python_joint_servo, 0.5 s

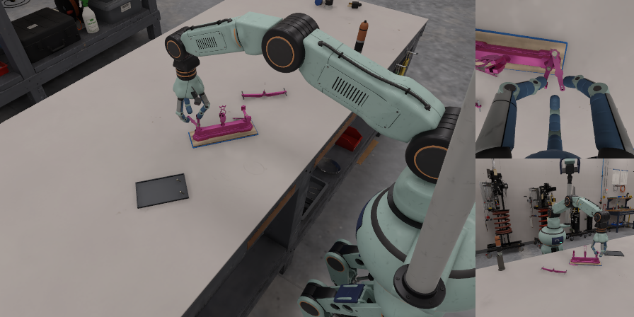R joints -2 59 46 0 66 -30, 661 20 87, 0 0 -100, 85 52 0, 32, tips 0 -24 147, 21 12 147, -20 12 146. Torso joints 253. Base. Camera -14 649 836, 42 -54 -73, -79 -61 -1
arm.servo_j([-0.030, 1.026, 0.805, -0.006, 1.155, -0.515])
arm.gripper.move(0.032)
arm.move_thumb(0.000, -0.024, 0.147)
arm.move_index(0.021, 0.012, 0.147)
arm.move_middle(-0.020, 0.012, 0.146)
torso.move(0.253)
base.move(0.000, 0.000, 0.000)

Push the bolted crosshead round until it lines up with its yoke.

arm.servo_j([-0.029, 1.026, 0.804, -0.005, 1.155, -0.516])
arm.gripper.move(0.030)
arm.move_thumb(0.000, -0.024, 0.146)
arm.move_index(0.019, 0.011, 0.147)
arm.move_middle(-0.021, 0.012, 0.146)
